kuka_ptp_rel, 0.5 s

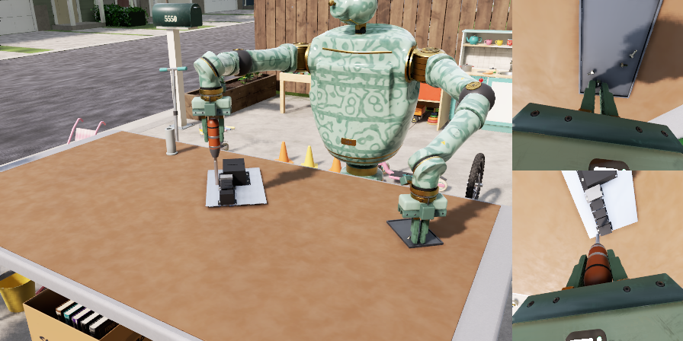R joints 104 19 -85 43 127 -118 33, 666 -225 227, 1 1 -100, -50 86 0, 35. L joints 93 44 -110 62 119 -77 75, 586 382 17, 0 0 -100, -57 82 0, 10. Torso joints 267. Base. Camera 1736 634 662, -77 -51 -37, -54 84 -3

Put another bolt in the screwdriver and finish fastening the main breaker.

R: PTP_REL {A1 -0.01, A2 -0.04, A3 0.00, A4 -0.08, A5 -0.01, A6 0.00, A7 -0.04}
R: GRIP(0.0)
L: PTP_REL {A1 -0.61, A2 -0.61, A3 0.29, A4 -1.64, A5 0.28, A6 0.11, A7 -1.07}
